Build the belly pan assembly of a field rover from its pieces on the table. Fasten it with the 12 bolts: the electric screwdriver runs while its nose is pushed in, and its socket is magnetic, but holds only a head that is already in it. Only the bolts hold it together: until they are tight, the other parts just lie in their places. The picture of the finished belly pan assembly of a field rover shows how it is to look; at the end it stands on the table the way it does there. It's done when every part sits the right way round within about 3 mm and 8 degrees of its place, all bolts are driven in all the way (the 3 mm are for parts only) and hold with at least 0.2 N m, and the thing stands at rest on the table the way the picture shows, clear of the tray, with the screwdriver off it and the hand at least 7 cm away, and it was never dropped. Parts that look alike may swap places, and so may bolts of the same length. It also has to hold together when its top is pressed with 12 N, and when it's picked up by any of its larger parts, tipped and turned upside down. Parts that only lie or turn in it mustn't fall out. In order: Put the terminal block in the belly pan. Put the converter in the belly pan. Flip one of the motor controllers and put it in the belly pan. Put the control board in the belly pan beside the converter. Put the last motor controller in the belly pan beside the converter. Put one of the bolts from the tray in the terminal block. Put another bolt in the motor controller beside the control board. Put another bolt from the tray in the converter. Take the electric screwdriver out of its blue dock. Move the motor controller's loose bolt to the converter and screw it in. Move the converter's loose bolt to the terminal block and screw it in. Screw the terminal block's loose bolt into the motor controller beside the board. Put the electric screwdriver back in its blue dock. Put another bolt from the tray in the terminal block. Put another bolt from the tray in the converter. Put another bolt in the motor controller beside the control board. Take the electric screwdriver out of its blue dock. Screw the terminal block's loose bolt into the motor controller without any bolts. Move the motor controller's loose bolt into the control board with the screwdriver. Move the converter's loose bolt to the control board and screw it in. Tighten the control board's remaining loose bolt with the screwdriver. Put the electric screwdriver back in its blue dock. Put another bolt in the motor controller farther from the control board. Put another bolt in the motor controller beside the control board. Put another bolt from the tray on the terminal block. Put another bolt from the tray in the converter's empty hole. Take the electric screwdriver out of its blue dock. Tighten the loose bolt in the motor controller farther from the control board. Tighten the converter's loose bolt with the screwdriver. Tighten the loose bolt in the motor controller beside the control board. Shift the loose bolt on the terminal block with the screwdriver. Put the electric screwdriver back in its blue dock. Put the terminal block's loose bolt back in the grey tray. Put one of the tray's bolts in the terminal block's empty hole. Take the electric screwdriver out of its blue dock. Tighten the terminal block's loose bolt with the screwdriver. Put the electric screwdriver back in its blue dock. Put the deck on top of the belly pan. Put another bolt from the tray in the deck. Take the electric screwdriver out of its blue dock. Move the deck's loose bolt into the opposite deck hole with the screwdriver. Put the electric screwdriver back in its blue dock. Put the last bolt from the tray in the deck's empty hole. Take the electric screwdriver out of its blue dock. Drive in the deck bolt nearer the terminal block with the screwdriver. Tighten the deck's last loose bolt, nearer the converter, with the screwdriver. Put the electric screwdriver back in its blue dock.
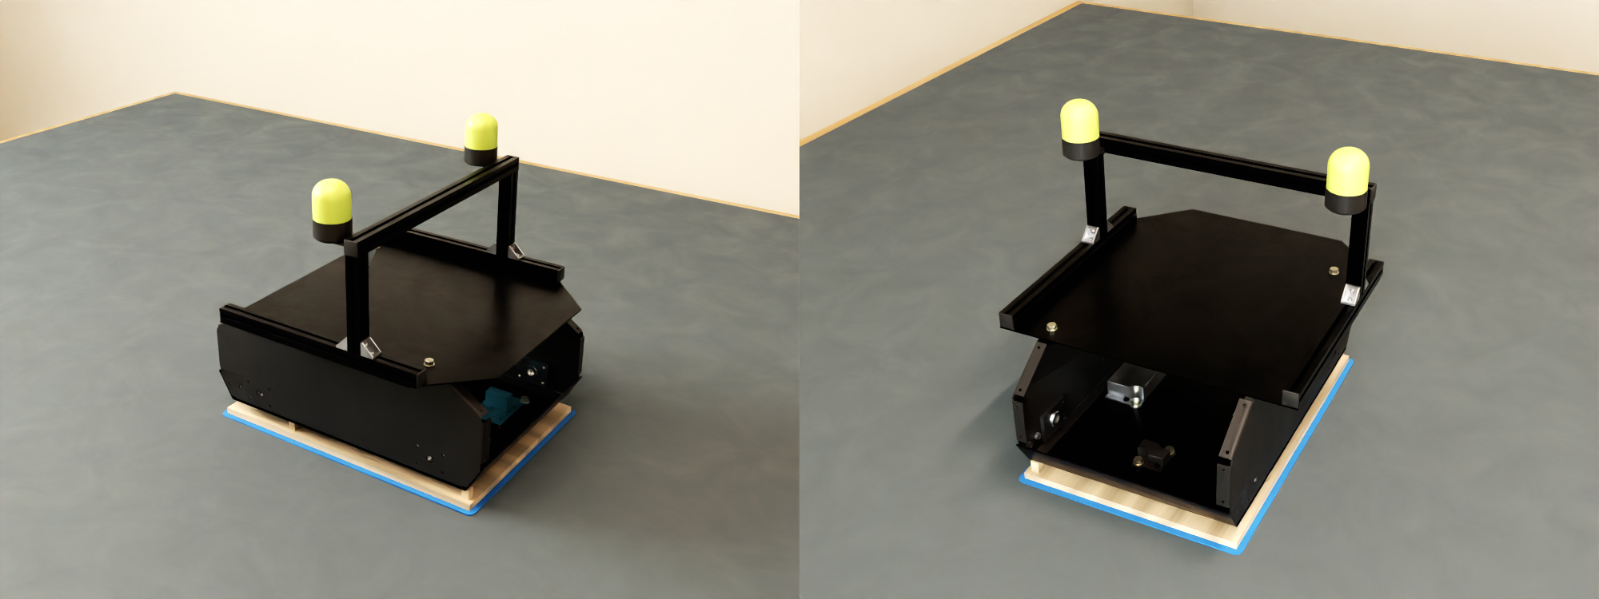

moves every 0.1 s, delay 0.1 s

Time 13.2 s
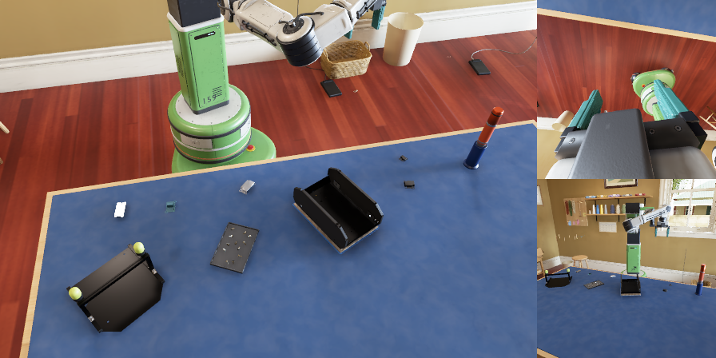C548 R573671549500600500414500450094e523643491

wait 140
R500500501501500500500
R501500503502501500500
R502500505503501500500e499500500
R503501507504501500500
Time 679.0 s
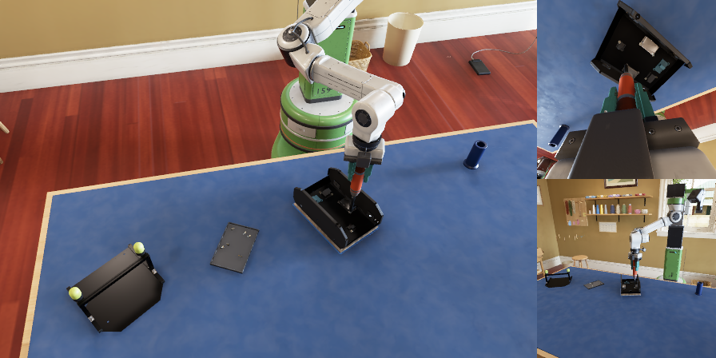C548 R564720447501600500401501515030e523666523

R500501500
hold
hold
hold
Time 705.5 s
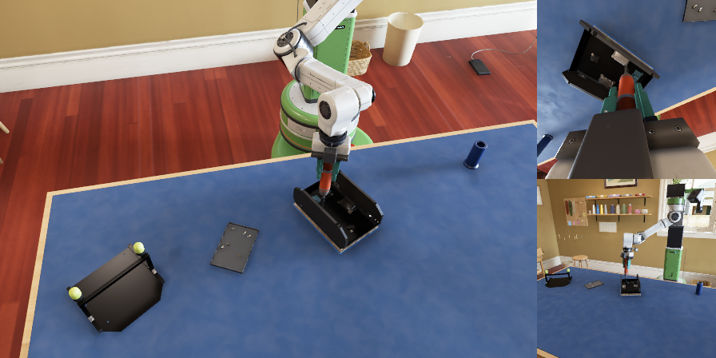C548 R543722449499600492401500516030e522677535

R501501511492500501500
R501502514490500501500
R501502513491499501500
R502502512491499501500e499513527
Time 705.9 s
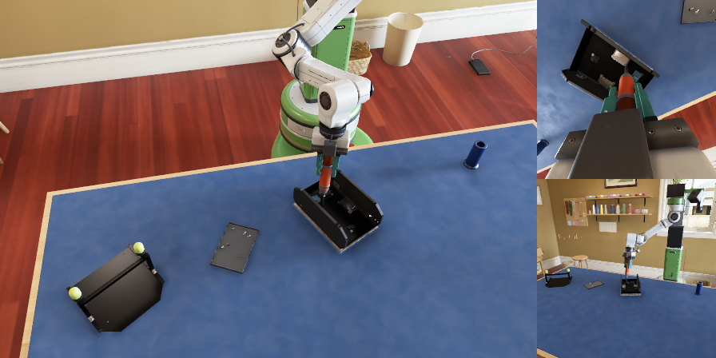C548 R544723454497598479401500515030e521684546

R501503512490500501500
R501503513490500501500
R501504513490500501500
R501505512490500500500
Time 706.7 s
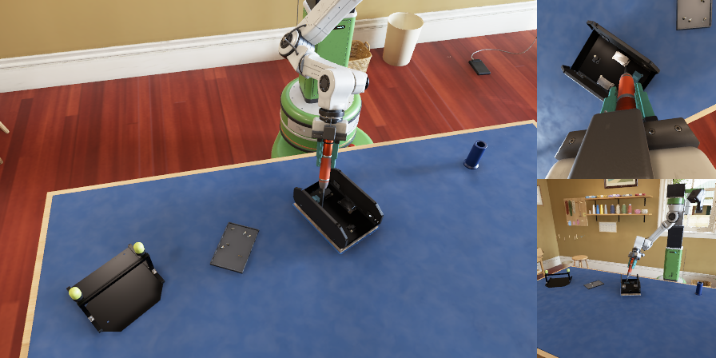C548 R544727464494586450401502515030e527698573

R503505507495499500500
R502504506496500500500
R501504505496500499500
R500503503498499499500
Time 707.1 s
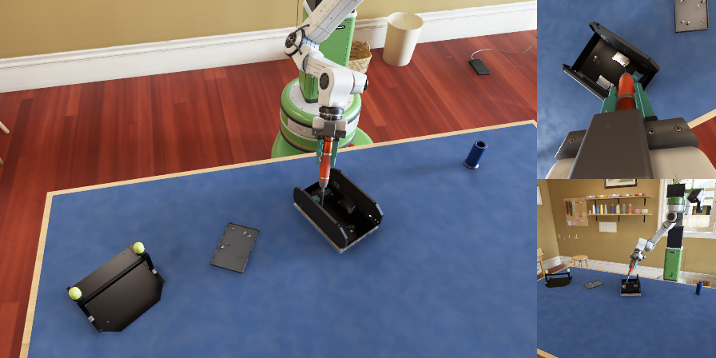C548 R545728467493582443401502515030e531702581

hold
hold
R501501500
hold
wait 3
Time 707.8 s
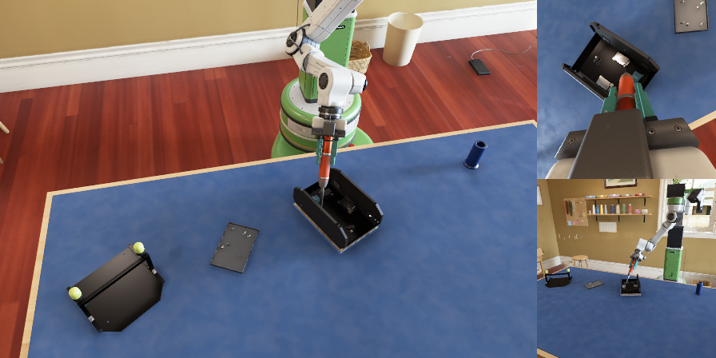C548 R545728467493581442401502515030e532702582

hold
hold
hold
hold
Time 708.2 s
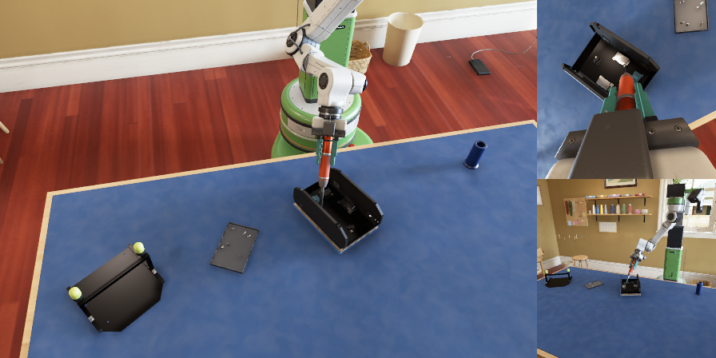C548 R545728467493581442401502515030e532702582

hold
R501501500
hold
hold
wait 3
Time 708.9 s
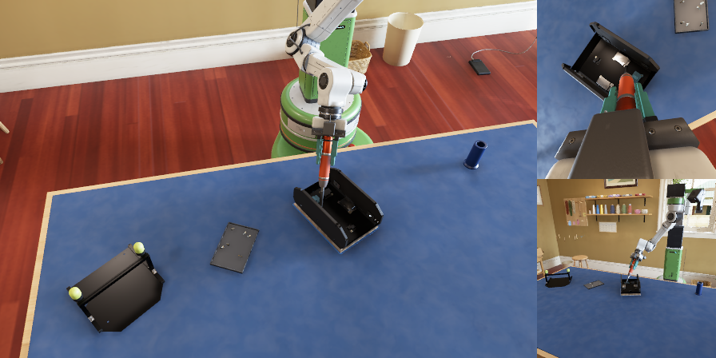C548 R545728467493581442401502515030e532702582

hold
hold
hold
hold
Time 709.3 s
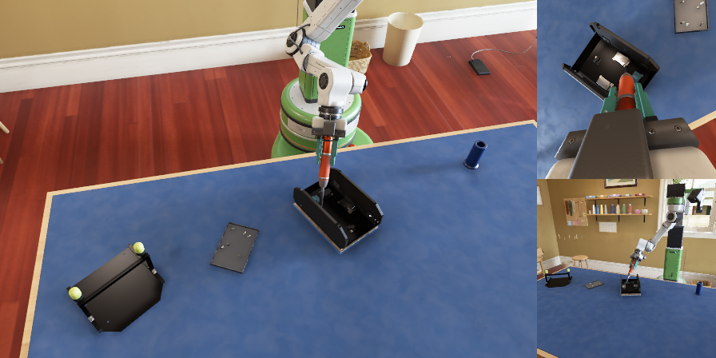C548 R545728467493581442401502515030e532702582

hold
hold
hold
hold
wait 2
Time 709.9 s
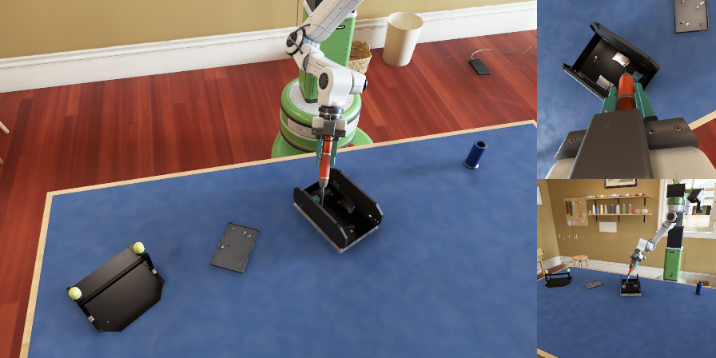C548 R545728467493581442401502515030e532702582

R498502501500499497500
R495503502499498495500
R492502502500495494500
R491501500501492495500e482485504
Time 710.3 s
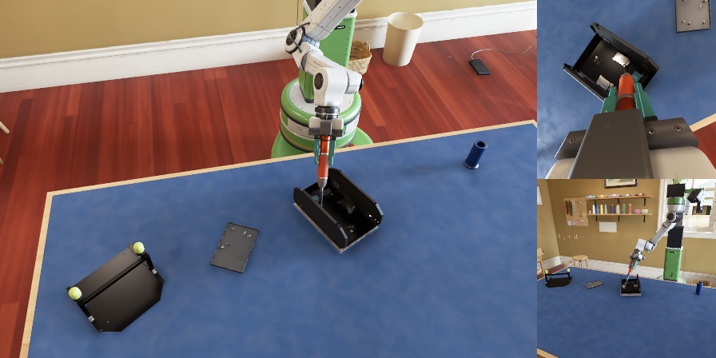C548 R543729468499580441401508512030e530701585

R491500499502489497500
R492500499502487500500
R495501499501487503500
R498501500501487505500
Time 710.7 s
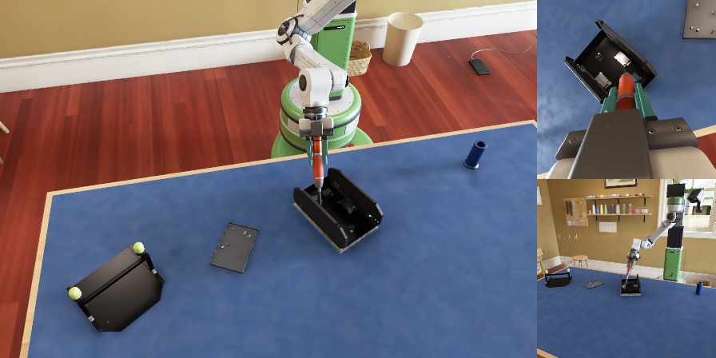C548 R539729467508580441400508497030e524695585

R500500500501488506500
R500500500501490506500
R500500499502494504500
hold
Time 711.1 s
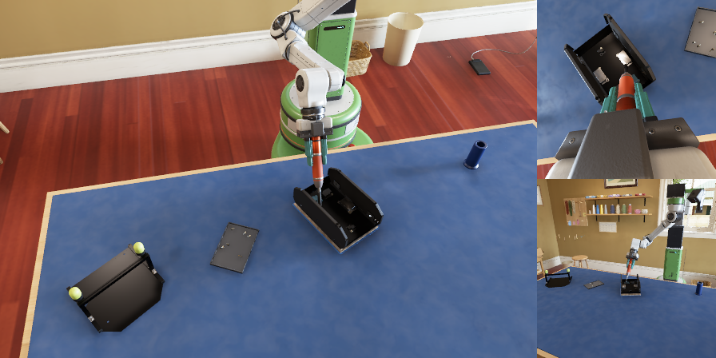C548 R539729467510581442402499482030e519690585

hold
hold
hold
hold
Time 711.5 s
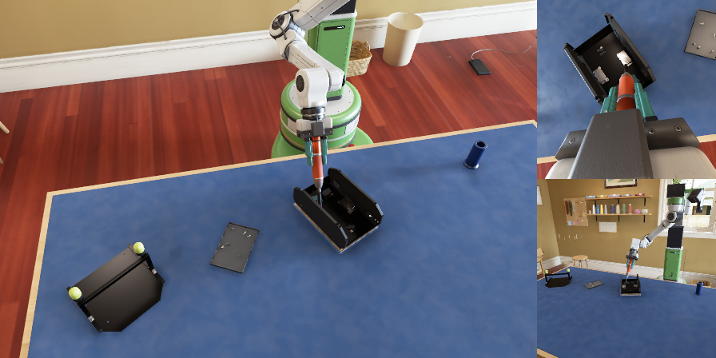C548 R539728467510581442402499481030e518690584

hold
hold
R500501501501498501500
R500502502499494504500
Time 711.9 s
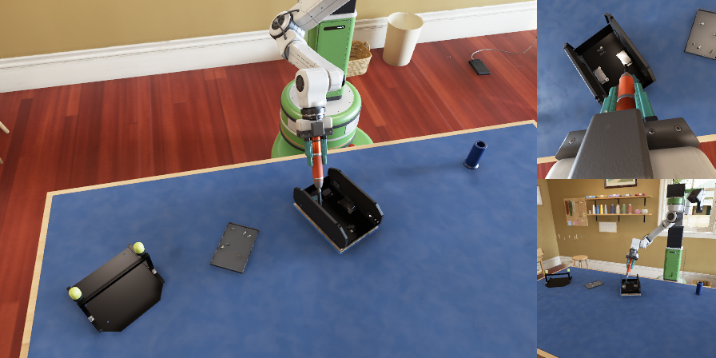C548 R539728467510581442402499481030e518690584

R500502503498491506500
R501503503498491506500
R501502501499491507500
R501501500501490507500
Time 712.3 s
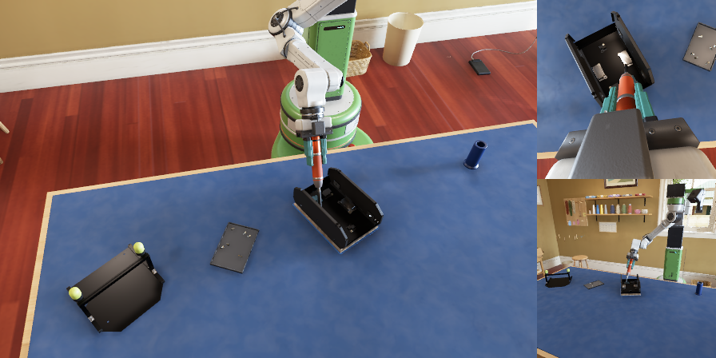C548 R539729468510579439406488468030e517688587

R500499499503490507500
R501499498503490507500
R501499498503492506500
hold
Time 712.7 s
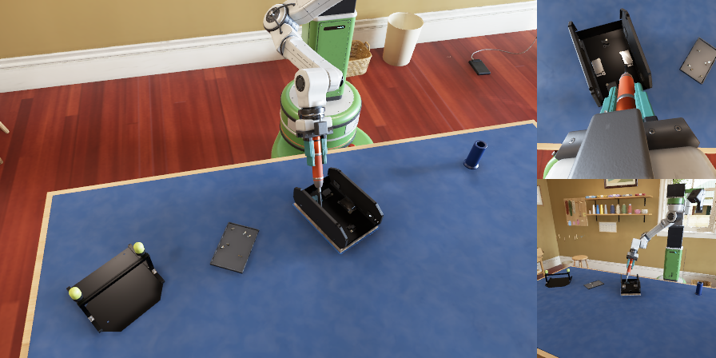C548 R539729467511581442412480457030e513683585

hold
hold
hold
hold
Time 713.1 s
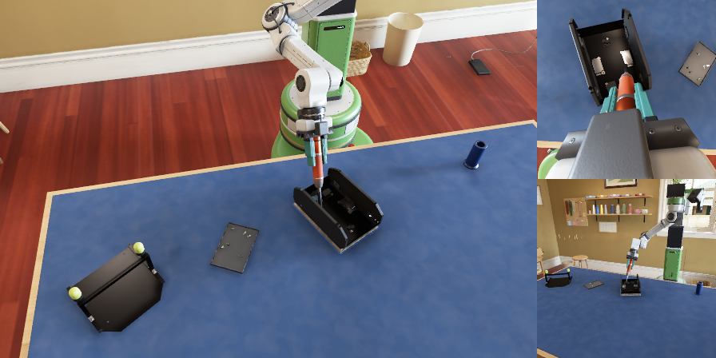C548 R539728467510581442413479455030e512682584

hold
hold
R500501501502504497500
R500502501502515489500
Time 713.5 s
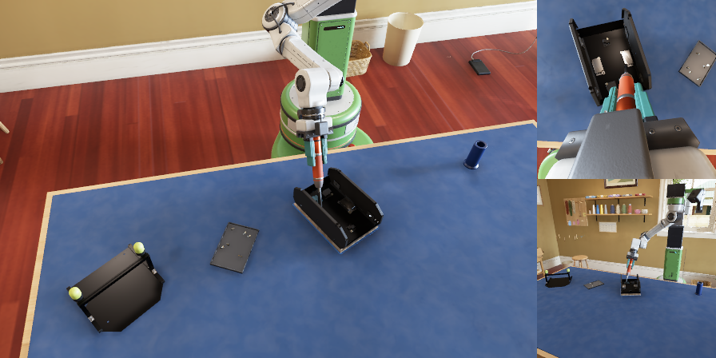C548 R539728467510581442412481457030e513683584

R500502502502524482500
R501502503503528479500
R501502502503528479500
R500501500505528479500
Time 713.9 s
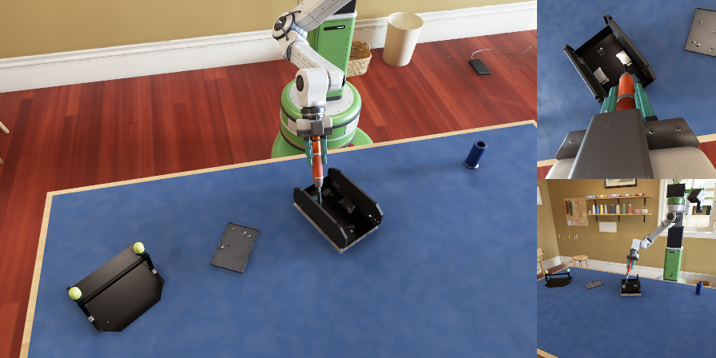C548 R539729468510579440401504489030e521692587

R499500498506528479500e519517491
R500499498507528480500
R501499498506524483500
R501500499504513491500
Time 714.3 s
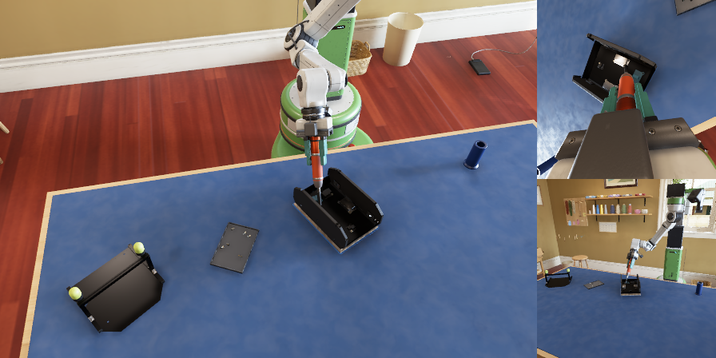C548 R539729467509581442410532531030e531701585

hold
hold
hold
hold
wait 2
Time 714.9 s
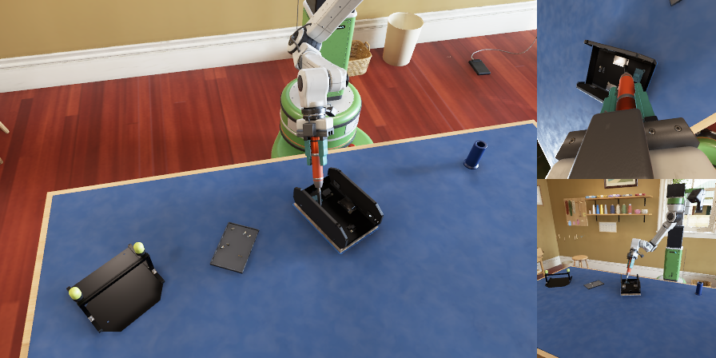C548 R539728467509581442414536537030e533703583

R501498499503496502500
R501495497504493505500
R501493494507490507500
R502490491508490508500
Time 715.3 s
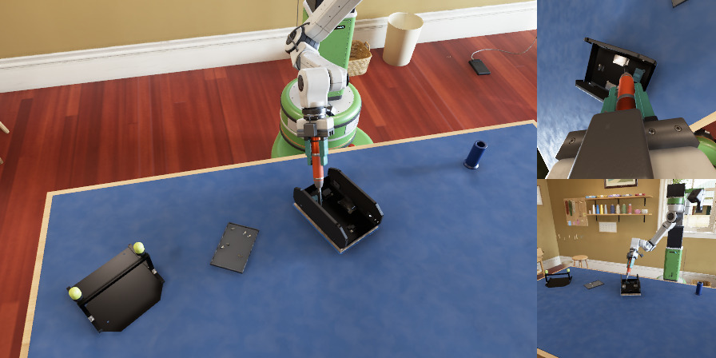C548 R539727466509584446410530533030e528699578

R503488488510490508500
R503487485512490507500
R503487483513489507500
R504486481514489507500
